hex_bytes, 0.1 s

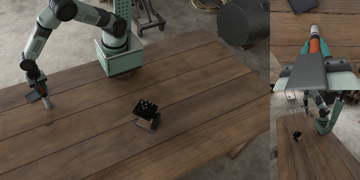R -507 959 781, 0 100 0, 79 0 62, 34. Camera 1113, 1 77 64, 100 -2 0

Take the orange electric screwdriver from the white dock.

7FF802793800800800FFF
